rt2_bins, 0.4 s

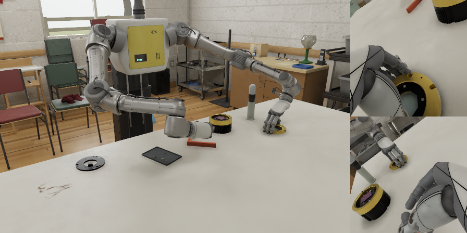R 589 0 100, -73 53 -43, 63 77 -10, 0, tips 18 40 123, 19 62 124, 7 47 80, -11 43 71. L 631 426 14, -9 -6 -99, -23 97 -4, 104, tips 8 18 130, 25 -104 136, 6 -109 135, -11 -110 132. Base. Camera 1480 -739 583, -78 52 -35, 56 83 -2

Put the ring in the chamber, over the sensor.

0 128 128 128 128 128 128 255 128 128 128 128 128 128 128 128 128 128 128 128 127 128 128 129 128 128 26 129 124 127 127 130 128 128 130 128 128 130 128 128 128 128
